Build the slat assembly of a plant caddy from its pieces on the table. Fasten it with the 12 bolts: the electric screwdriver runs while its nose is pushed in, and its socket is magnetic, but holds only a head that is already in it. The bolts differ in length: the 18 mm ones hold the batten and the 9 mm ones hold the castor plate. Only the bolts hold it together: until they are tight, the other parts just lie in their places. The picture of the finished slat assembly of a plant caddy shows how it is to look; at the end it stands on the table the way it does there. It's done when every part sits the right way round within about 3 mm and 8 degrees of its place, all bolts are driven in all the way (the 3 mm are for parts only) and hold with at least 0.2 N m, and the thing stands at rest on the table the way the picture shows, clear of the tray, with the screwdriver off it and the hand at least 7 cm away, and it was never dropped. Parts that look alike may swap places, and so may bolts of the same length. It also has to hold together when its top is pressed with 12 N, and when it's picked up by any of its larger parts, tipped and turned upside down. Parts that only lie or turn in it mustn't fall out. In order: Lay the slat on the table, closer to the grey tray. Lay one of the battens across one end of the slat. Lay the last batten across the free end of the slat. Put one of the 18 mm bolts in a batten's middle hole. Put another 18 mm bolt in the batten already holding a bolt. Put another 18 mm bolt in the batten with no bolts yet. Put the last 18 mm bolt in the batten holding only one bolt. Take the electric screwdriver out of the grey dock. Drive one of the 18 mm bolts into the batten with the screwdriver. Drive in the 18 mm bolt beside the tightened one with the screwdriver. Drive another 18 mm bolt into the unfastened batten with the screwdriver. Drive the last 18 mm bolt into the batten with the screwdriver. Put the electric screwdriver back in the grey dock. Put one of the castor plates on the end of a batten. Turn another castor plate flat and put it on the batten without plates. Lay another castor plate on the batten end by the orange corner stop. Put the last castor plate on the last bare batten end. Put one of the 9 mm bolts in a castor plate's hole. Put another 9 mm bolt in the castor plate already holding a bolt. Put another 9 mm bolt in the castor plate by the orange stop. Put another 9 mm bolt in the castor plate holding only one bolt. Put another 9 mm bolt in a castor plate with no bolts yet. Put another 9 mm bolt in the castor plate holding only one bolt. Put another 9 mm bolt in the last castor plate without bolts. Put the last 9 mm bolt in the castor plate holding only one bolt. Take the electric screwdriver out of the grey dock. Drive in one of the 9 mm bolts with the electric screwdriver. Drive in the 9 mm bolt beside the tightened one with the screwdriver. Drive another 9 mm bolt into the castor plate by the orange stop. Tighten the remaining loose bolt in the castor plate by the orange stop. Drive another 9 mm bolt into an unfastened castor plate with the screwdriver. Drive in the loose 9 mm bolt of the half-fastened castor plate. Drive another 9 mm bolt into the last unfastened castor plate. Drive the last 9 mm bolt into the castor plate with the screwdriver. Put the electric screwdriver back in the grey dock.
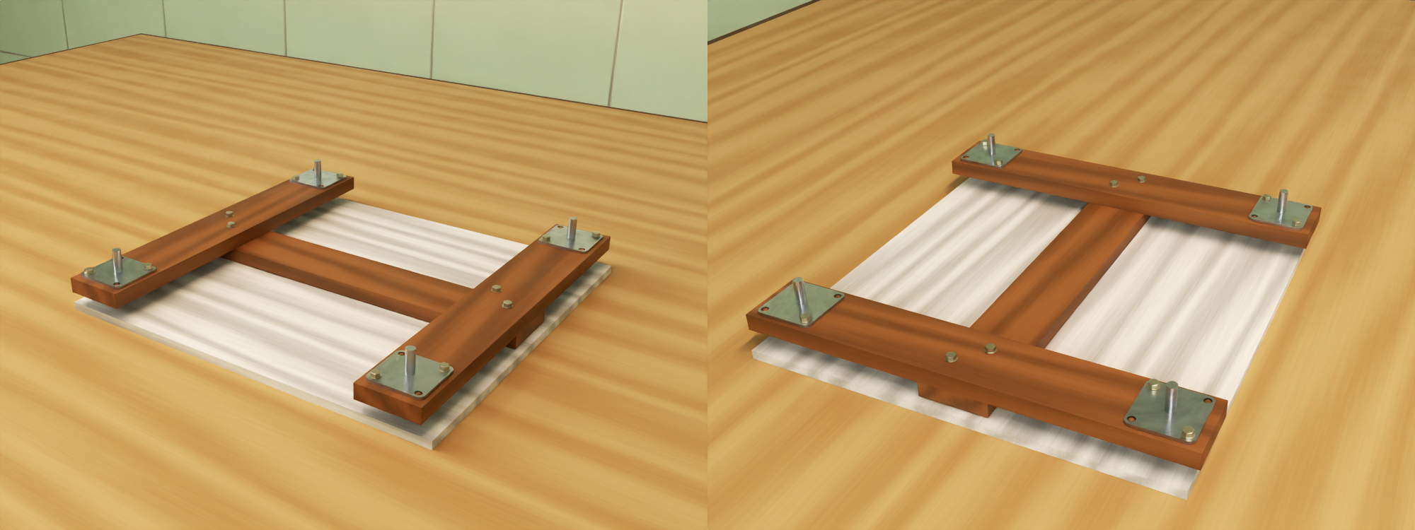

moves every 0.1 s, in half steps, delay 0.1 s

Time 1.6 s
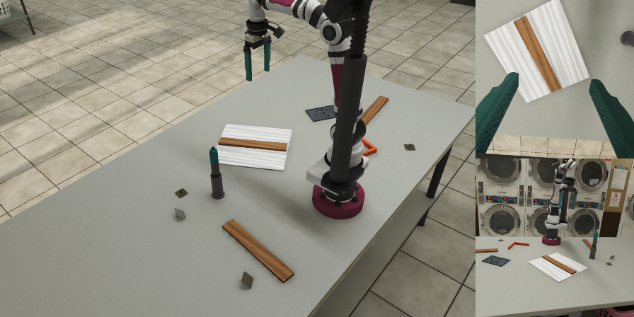C539 R510656552500600500432500427080

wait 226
R499506502500498500500
R500516504500494500500
R496538512500488500500
R494560519500484500500
R493580526500480500500
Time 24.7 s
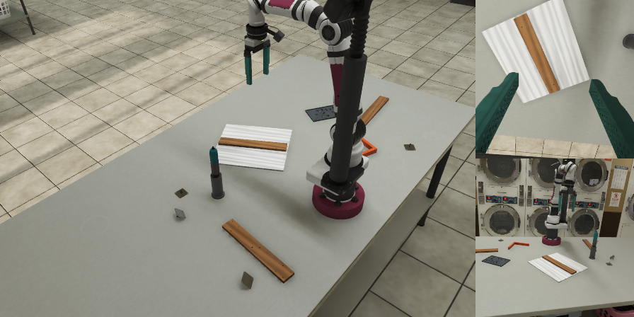C539 R509662554500600500436500423080

R493592530500476500482
R494598533502476501500
R494600533502478501500
R491600529502480501500
R489602528502480501500
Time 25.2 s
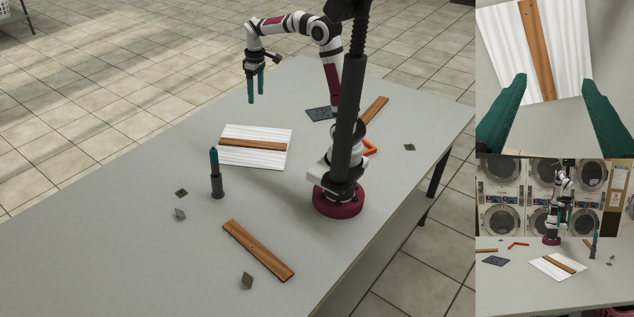C539 R508686562500600499452499412062

R491604525502482501500
R492606523502484501500
R493606521502484501500
R493604521502484501500
R493604521502486501500
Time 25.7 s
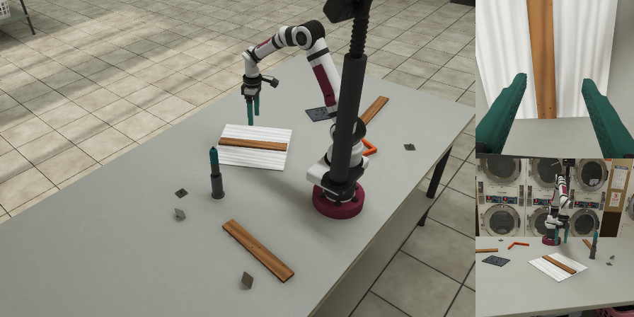C539 R506713568500600499467499406062

R493600521502488501500
R494588519502488501500
R496572516501490503500
R496546512
R498522508504498502500
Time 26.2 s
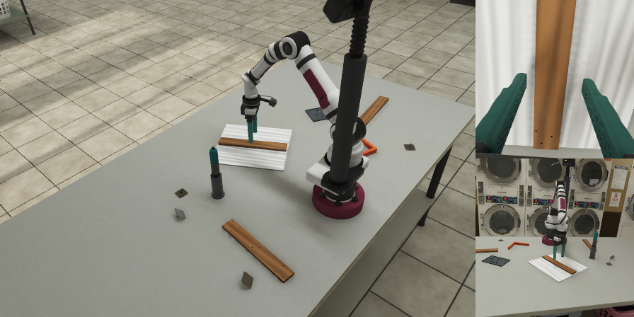C539 R504735572500600499476499403062

hold
R499502502
R499500502500500500500
R500500500
hold
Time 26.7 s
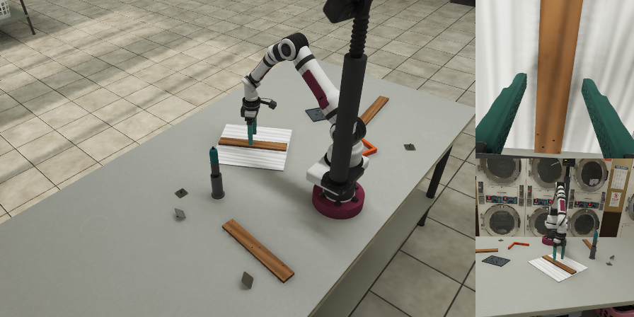C539 R504737573500600500477500403062

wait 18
R500502500
R500506500
R500514500
R500524500
R499530502500498500500
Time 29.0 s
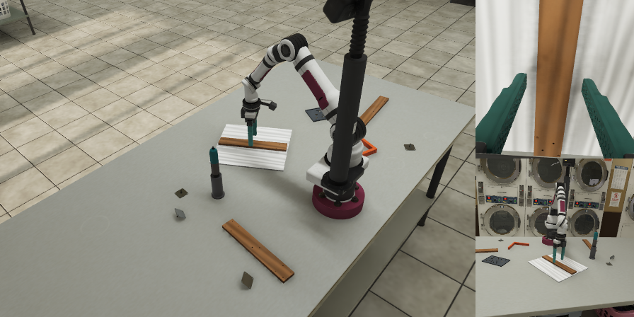C539 R504739573500600500477500403062

R497528501
R500520500
R500510500
hold
hold
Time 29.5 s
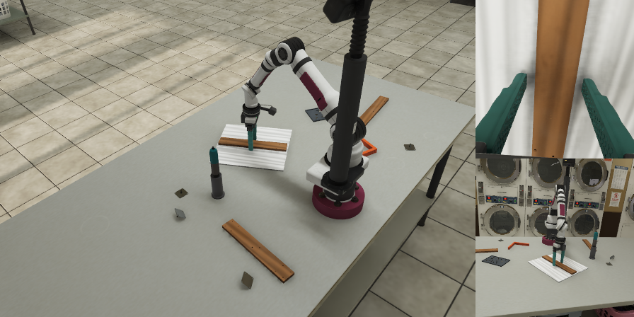C539 R504744573500600500478500403062

R500500500500500500460
R500500500500500500460
R500500500500500500460
R500500500500500500460
R500500500500500500490
R500500500500500500490
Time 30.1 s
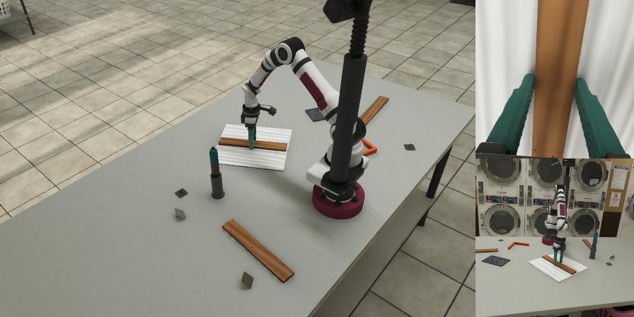C539 R504744573500600500478500403043

R500500500500500500490
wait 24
R500496500
R506490501500504500500
R515482501500510500500
R529480505500518500500
R544482508500528500500
R554488509500536500500
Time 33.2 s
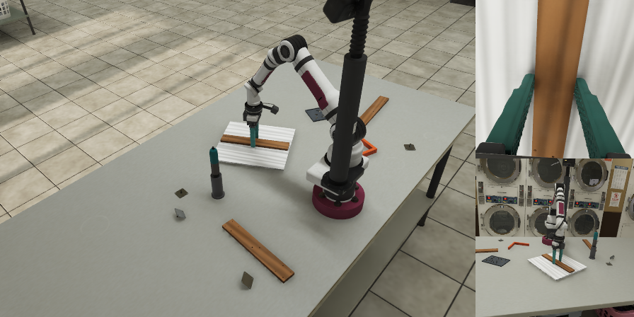C539 R507742573500600500471500404043

R559492509500540500500
R561496508498542499500
R562498507499542497500
R556502505499538497500
R547504505501532498500
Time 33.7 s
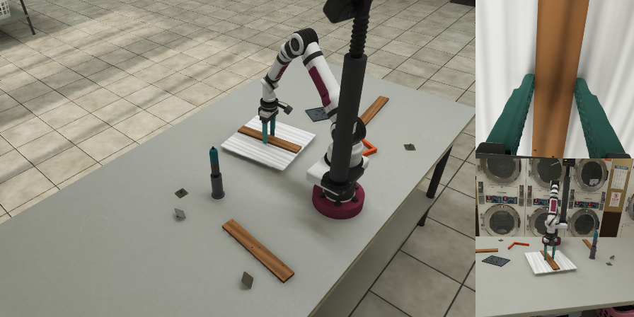C539 R522740576499600500439499421043

R533508502500522500500
R518508501500512500500
R508510498
R501510498
R500510500
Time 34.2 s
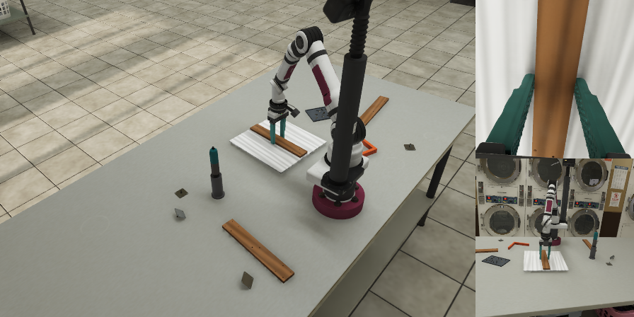C539 R530743576500600500426499433043

hold
R500502500
hold
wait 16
R500500500500502500518
R500502500
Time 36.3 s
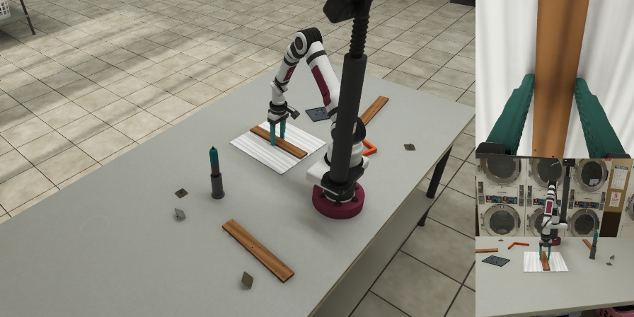C539 R530744576500600500426500432043

hold
R500502500500500500500
hold
R500496500
R500492500
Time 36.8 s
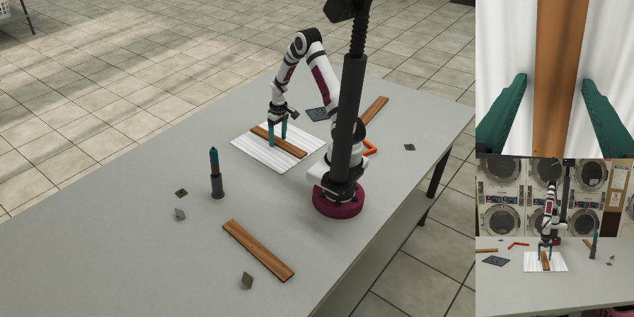C539 R529745576500600500426500433061

R502482501
R502474501
R506472506500504500500
R513480514500508500500
R531484531502516501500
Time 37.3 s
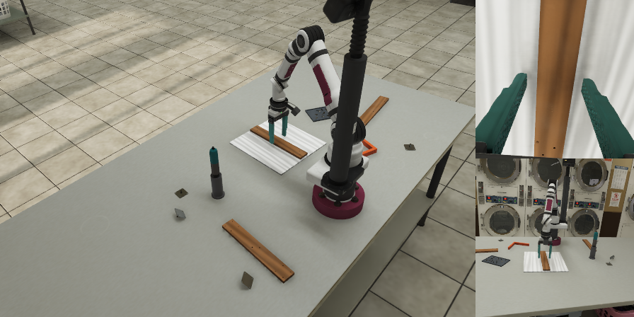C539 R530740576500600500426500433061

R552486547503526499500
R570486561503532499500
R582484567504536500500
R590484569504538500500
R591486567505538498500
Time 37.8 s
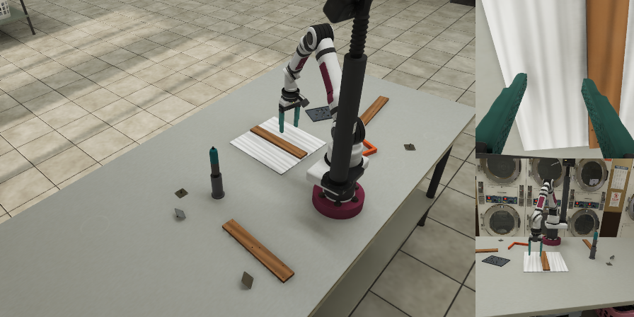C539 R544736589499600502412500452061

R593490564505538498500
R596492559505538498500
R596494554505536498500
R598498551504536497500
R599500549504534497500
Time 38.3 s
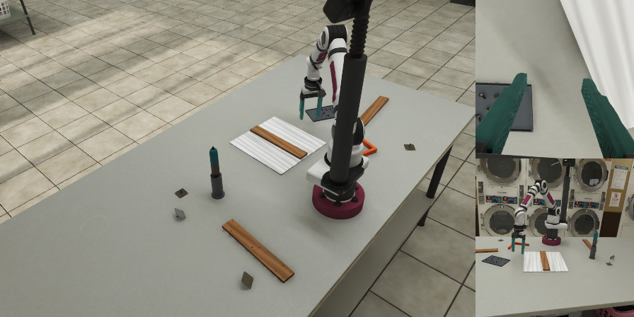C539 R568733604499600505401500483061

R599500549505534498500
R601502548506534497500
R603504545506534497500
R605506541505534498500
R605508537505532498500
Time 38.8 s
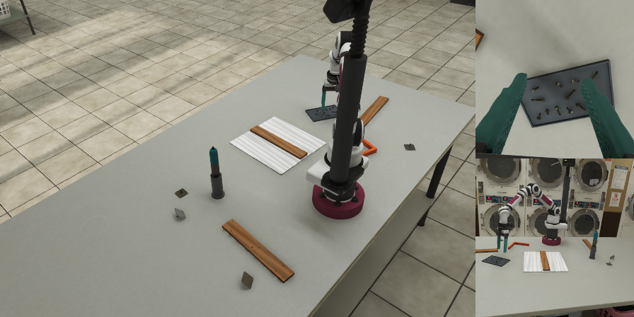C539 R593733616502600508401501513061

R605512532504532497500
R605514529504532497500
R607516526506534497500
R609516525506534497500
R605516521505534498500
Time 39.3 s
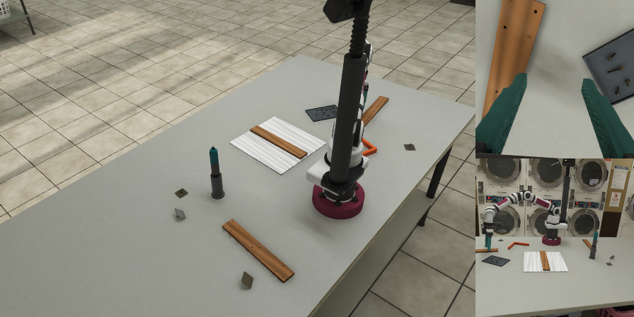C539 R620736624505599510409500541061

R593514514504532497500
R568510509504526497500
R539506508504516497500
R518504505
hold
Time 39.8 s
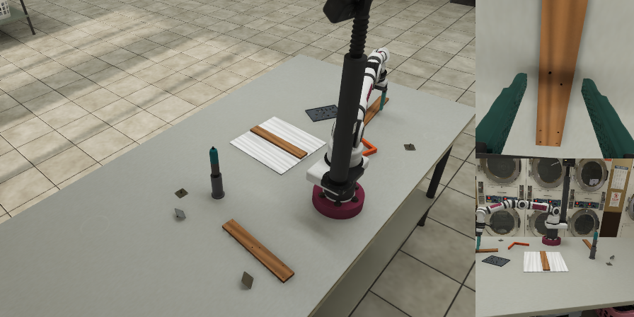C539 R640739627508599511421500562061

hold
hold
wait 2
R502500501
hold
hold
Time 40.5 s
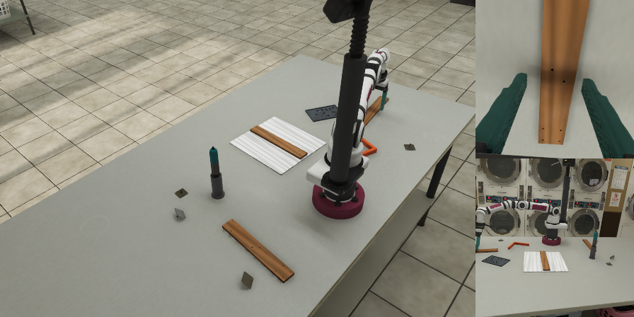C539 R641739627509599511422500562061

hold
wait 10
R499504502
R498508504
R495518504
R495524504
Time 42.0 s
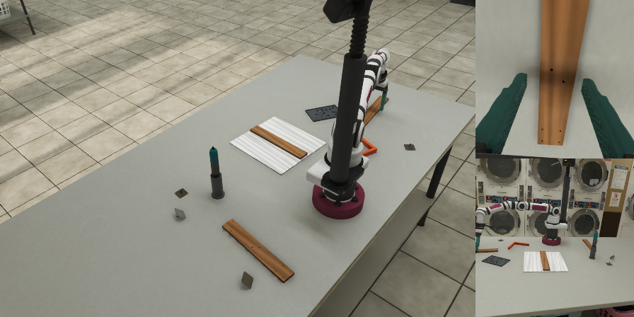C539 R641740628509599511422500562061

R497526505
R499522502
R501514503
R502508501
hold
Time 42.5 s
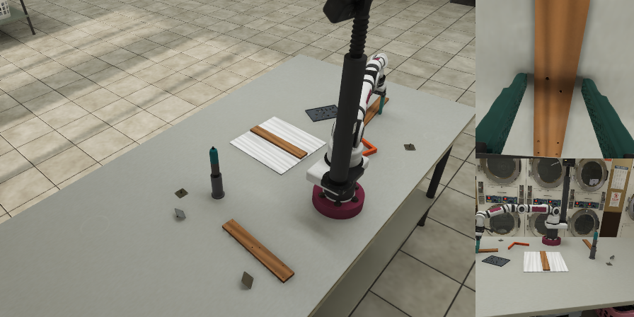C539 R640745629509599511422500562061

hold
hold
R499500502500498500460
R499500502500498500460
R500500500500500500460
R500500500500500500460
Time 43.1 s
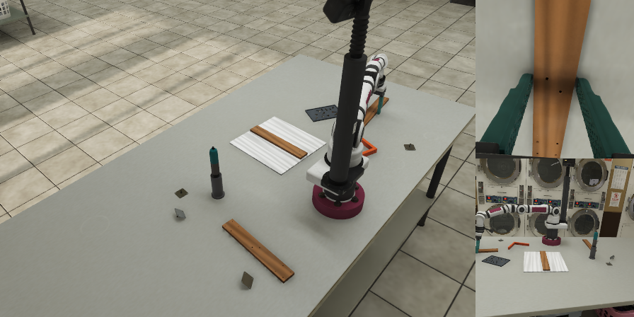C539 R640746629509599511421500561043

R500500500500500500490
R500500500500500500490
R500500500500500500490
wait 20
R500498500
R498494499
R490484497
R479476493
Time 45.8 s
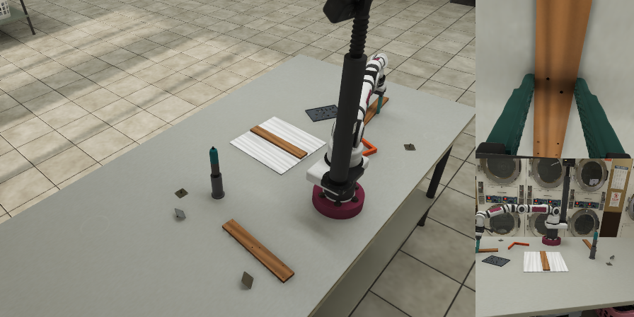C539 R640745629509599511421500561043

R458472486
R435474478
R416478470498504504500
R409480462496508503500
R405482457496510503500
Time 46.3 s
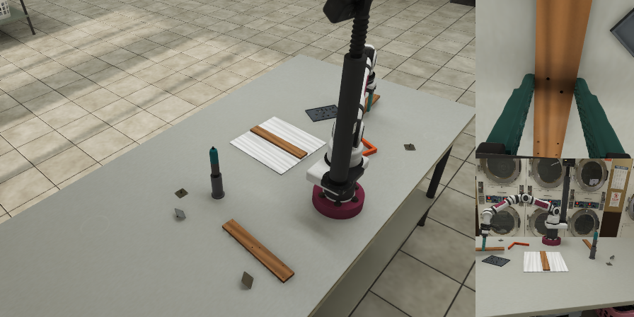C539 R625739624509599512422499563043

R404484455498510504500
R406486451498510504500
R406488451498512504500
R405490448496512503500
R406490447496510503500
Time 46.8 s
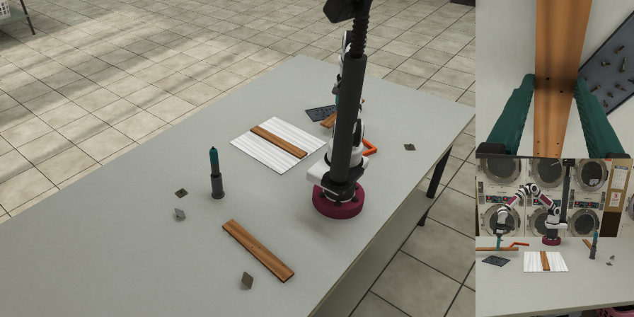C539 R601735612509599511429499570043

R409492446499510502500
R408494443499510502500
R410496440499508502500
R414496435496506503500
R418498433497506501500
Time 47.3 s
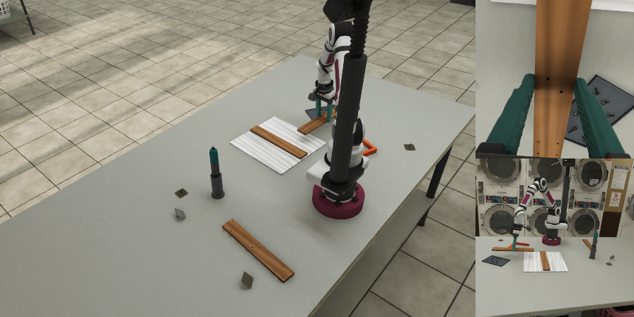C539 R578733597510599510435499576043

R421500432
R423502428499502502500
R424504427
R427508424497498501500
R431512422498496499500
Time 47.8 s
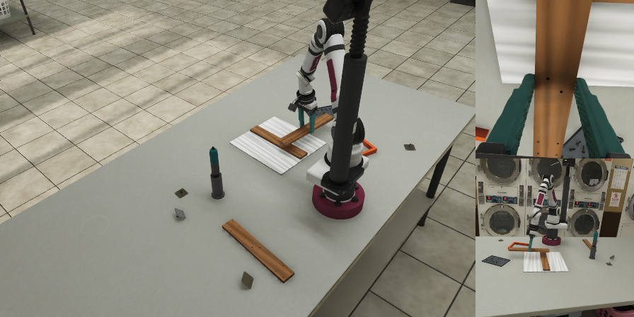C539 R558734579510599510437499577043

R439514424498494499500
R448516433497492501500
R461514449497494501500
R476510469
R488504484
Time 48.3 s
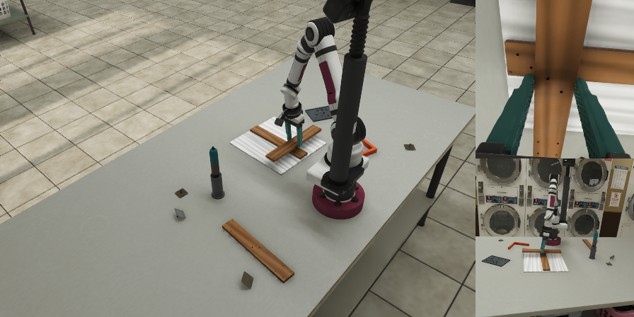C539 R545737563511599510433500574043

hold
R497500501500498500500
hold
hold
hold
hold
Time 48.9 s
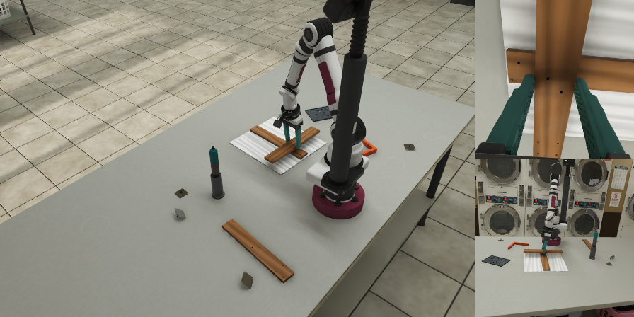C539 R544737562511599510432500573043

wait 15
R501500498
R502502496
R507502490
R517504482
R522508476
R523512474
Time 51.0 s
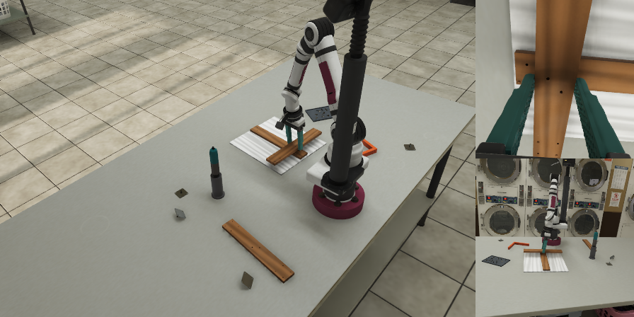C539 R546738559510599510432500574043

R520514476
R513512484
R507508490
hold
R501504498501502498500
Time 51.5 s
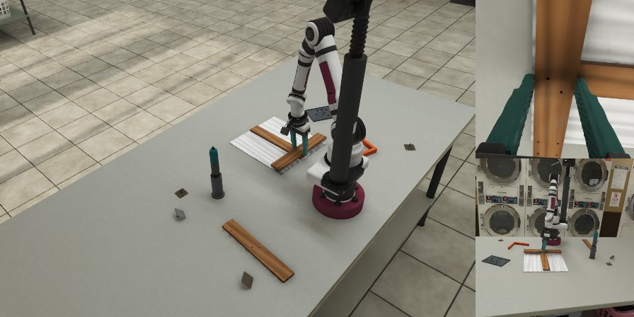C539 R550741555511599510432500574043

R500504500
R500504500
hold
R502506501
hold
R503504504
hold
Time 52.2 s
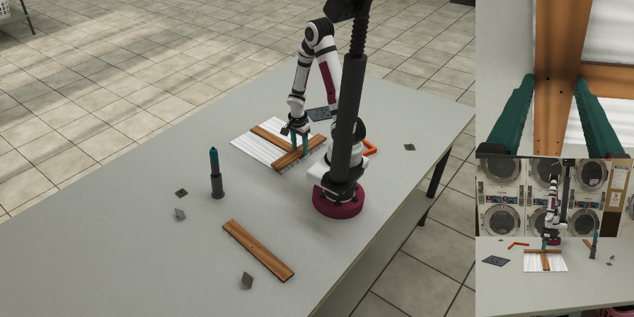C539 R550741555511599510433500574043

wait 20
R501502503
R501498503
R495492509
R487484516
R477482522
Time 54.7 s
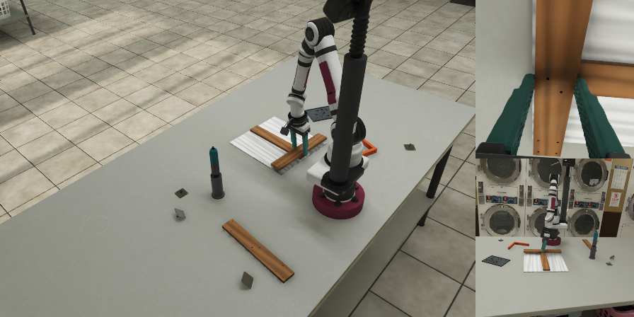C539 R550740556511599510433500574043

R472486526
R477492522499498502500
R485496515
R493498508
hold
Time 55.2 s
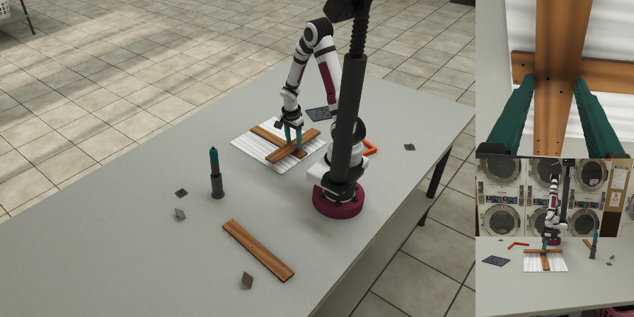C539 R544737561511599510432500573043

hold
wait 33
R501500498
R505502496
R510504490
R517506482501500498500
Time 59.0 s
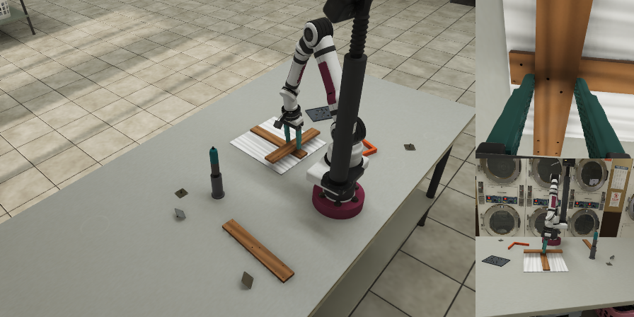C539 R544738561511599510432500573043

R521510475
R521514473
R516512479
R511508488
R506506494501500498500
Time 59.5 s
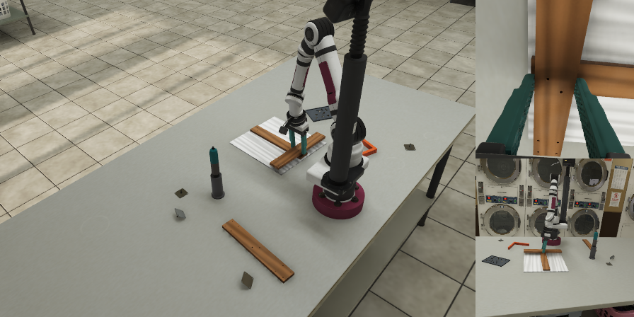C539 R549740555511599511432500573043

hold
R500504500
R500504500
hold
R501502503
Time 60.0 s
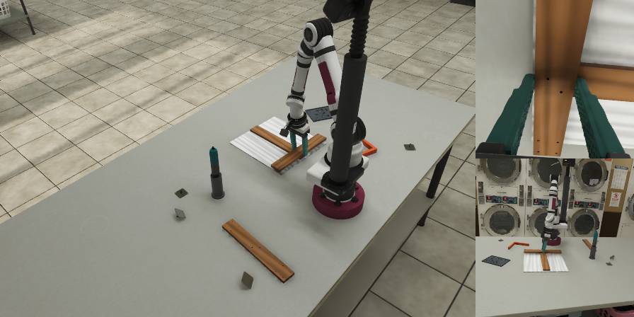C539 R550741555512599511432500573043

hold
R503502504
hold
hold
hold
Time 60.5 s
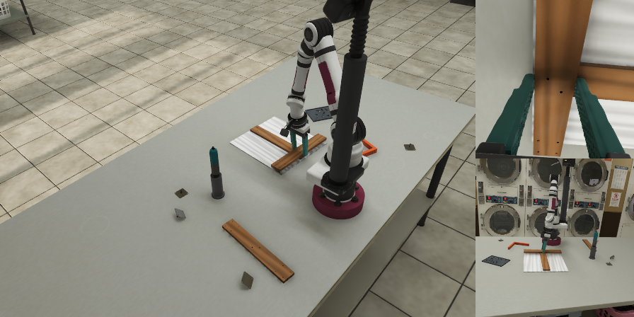C539 R550741555512599511432500573043

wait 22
R501498503
R501492503
R501480503500498500500
R499476502498492499500
R497478501496480500500
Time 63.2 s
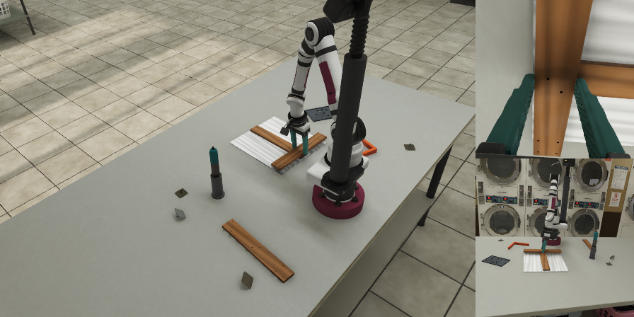C539 R550740555512599511432500573043

R497482501493468501500
R496486503493456501500
R497490505491448500500
R497492505491446500500
R495492504491444500500
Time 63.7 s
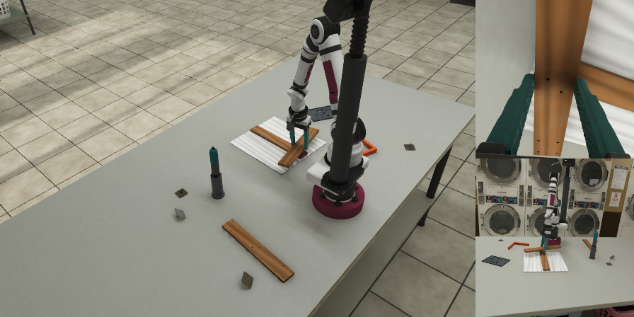C539 R549735556509599508413503549043

R495492504493444501500
R495494504493442501500
R497494505493444501500
R495496504493444501500
R495496504494444503500
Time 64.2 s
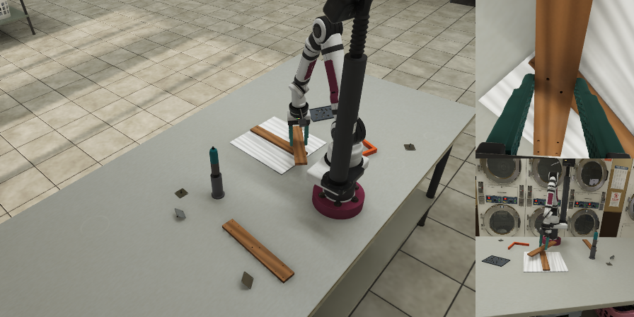C539 R548734557505600505400505500043

R495498504494444503500
R495498504496444503500
R496498503496442503500
R496500503496442503500
R496500503495444504500
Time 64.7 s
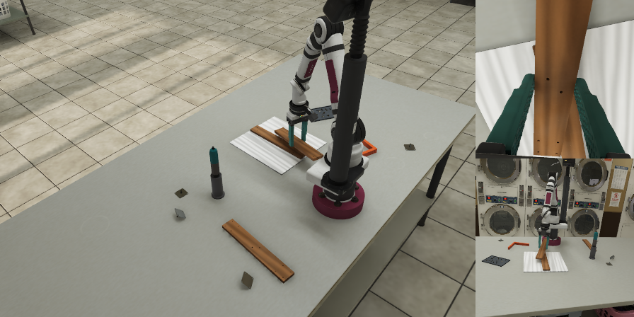C539 R547733558501600501413501451043

R496500503497444505500
R496502503497444505500
R497504505500444504500
R497504505500444504500
R498502504500442504500
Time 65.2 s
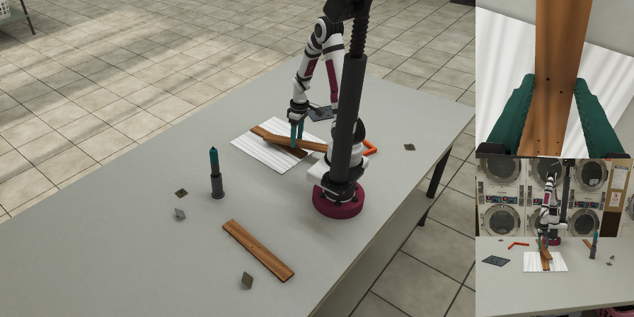C539 R546734558497600497447496415043

R496504503499442506500
R496504503499444506500
R496504503499444506500
R495504504501444507500
R497506505501444507500
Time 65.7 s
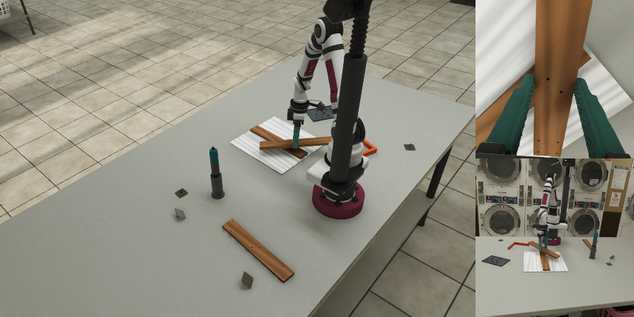C539 R545735559494600494496494400043

R498508504502444508500
R496508503502444508500
R495506504502444508500
R495506504502448508500
R496506503502454508500
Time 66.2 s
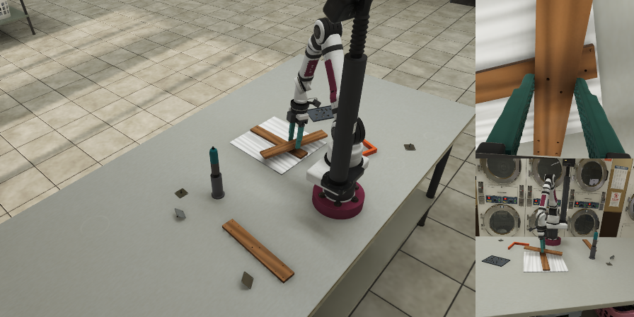C539 R544736560490599491545496411043

R499504502502466505500
R499502502501480503500
R500500500501490503500
hold
R500500500
